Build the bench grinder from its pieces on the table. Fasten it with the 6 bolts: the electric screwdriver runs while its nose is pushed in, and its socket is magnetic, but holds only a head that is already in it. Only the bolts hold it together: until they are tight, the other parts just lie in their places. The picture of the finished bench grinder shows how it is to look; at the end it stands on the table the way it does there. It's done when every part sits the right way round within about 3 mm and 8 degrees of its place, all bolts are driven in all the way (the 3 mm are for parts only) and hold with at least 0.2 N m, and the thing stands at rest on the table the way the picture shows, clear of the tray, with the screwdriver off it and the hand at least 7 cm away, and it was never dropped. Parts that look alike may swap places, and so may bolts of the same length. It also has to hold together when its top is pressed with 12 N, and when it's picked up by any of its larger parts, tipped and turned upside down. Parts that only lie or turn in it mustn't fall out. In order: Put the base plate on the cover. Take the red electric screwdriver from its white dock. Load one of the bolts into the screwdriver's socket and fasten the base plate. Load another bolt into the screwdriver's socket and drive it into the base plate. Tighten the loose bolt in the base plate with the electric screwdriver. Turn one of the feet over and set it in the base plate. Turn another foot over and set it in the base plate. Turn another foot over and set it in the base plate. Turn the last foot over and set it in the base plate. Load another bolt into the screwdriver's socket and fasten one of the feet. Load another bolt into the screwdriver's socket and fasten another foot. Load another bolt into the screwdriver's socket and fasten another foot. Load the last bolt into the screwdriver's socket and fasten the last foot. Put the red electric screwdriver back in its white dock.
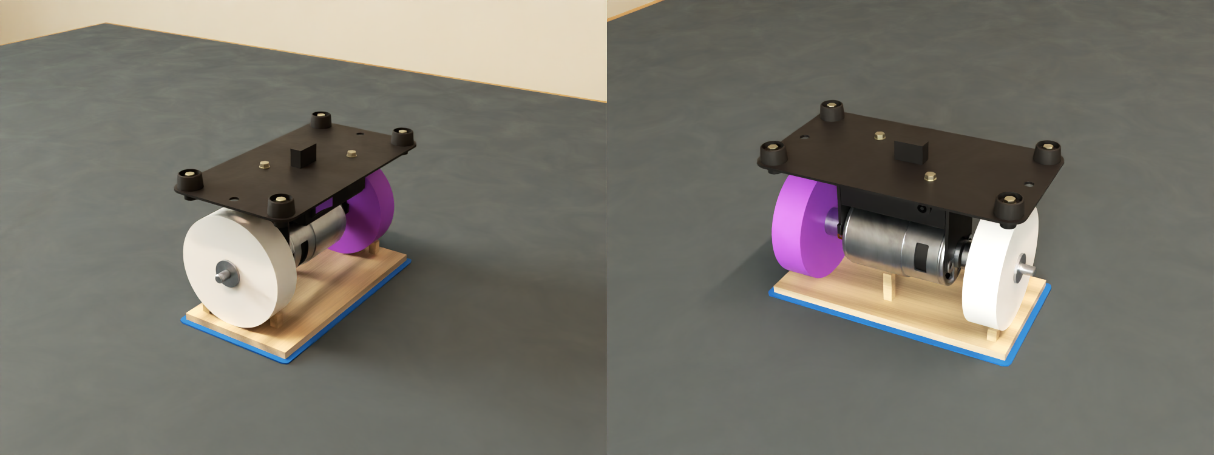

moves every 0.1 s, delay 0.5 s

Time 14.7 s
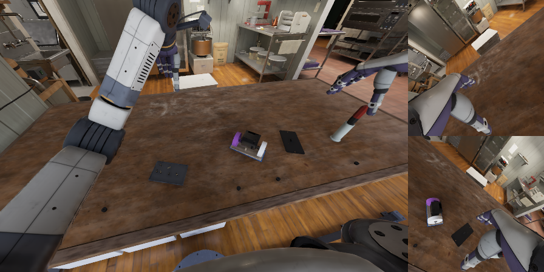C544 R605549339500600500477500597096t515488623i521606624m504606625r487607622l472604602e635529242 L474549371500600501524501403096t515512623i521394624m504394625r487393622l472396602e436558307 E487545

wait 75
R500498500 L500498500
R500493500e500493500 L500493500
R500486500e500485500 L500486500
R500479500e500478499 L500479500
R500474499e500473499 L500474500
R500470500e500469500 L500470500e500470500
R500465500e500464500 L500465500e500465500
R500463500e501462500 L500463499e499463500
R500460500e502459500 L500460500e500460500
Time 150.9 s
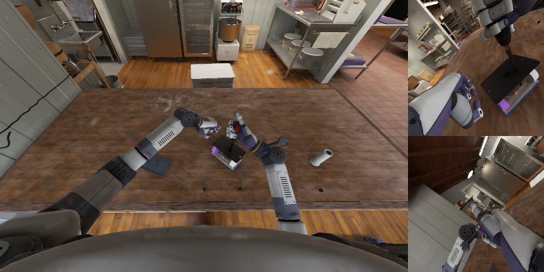C552 R519602338403480489492485599000t567595580i522543577m505535564r489533561l472542571e571634240 L511643365516599500416514448003t518466606i518440607m506456574r490460566l479461560e425609296 E500552

hold
hold
R500501500
Rm500501496
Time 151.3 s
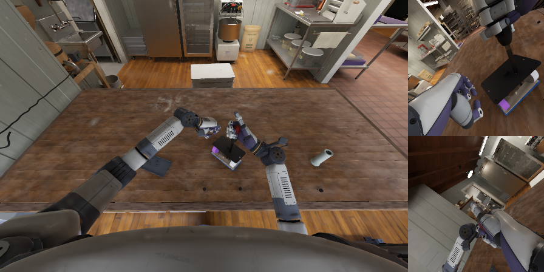C552 R519601338403480489492485599000t567595580i522543577m505535564r489533561l472542571e571634239 L511643365516599500416514448003t518466606i518440607m506456574r490460566l479461560e425609296 E500552

hold
hold
Rr500501497
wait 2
R500501501
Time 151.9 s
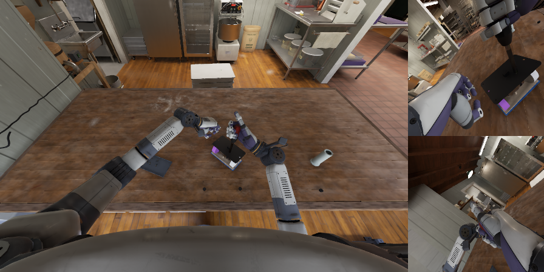C552 R519602338403480489492485599000t567594580i522543577m505534564r489532561l472542571e571634239 L511643365516599500416514448003t518466606i518440607m506456574r490460566l479461560e425609296 E500552

R500500502
R500501503
Rl500500499
R501500502
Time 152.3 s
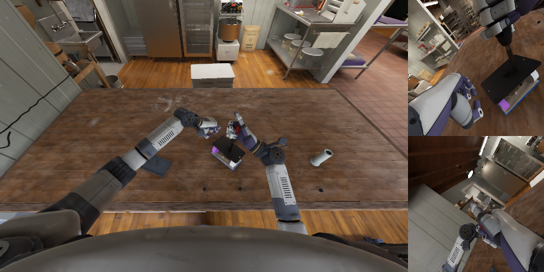C552 R519602338403480489492485598000t567594580i522543577m505534564r489532561l472542571e571634239 L511643365516599500416514448003t518466606i518440607m506456574r490460566l479461560e425609296 E500552

hold
R501501502
hold
R500500501l500500499
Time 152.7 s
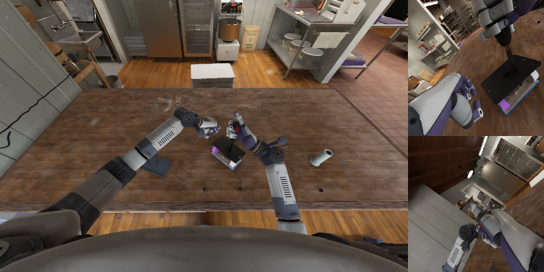C552 R519602339403479489492485599000t567594580i522543577m505534564r489532561l472542571e571634240 L511643365516599500416514448003t518466606i518440607m506456574r490460566l479461560e425609296 E500552

hold
hold
hold
hold
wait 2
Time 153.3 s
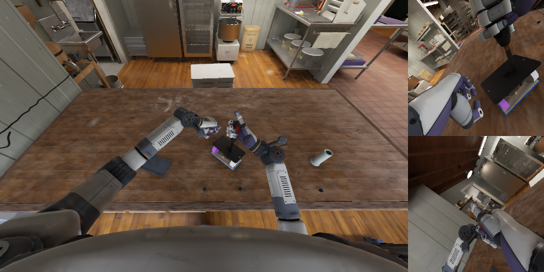C552 R519601339403479490493486599000t567594580i522543577m505534564r489532561l472542571e571634240 L511643365516599500416514448003t518466606i518440607m506456574r490460566l479461560e425609296 E500552

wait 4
R501501500
R501501499
R502501499
R502501499
hold
R502501500
R502501500
R502501500
hold
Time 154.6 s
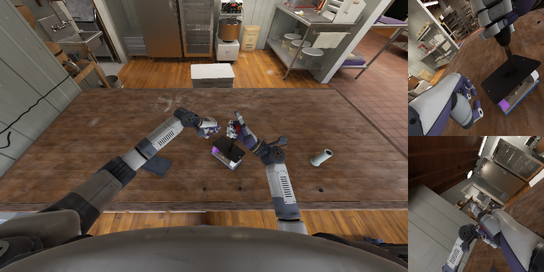C552 R519601339403479490493485599000t567594580i522543577m505534564r489532561l472542571e571634240 L511643365516599500416514448003t518466606i518440607m506456574r490460566l479461560e425609296 E500552

hold
R501500500
hold
hold
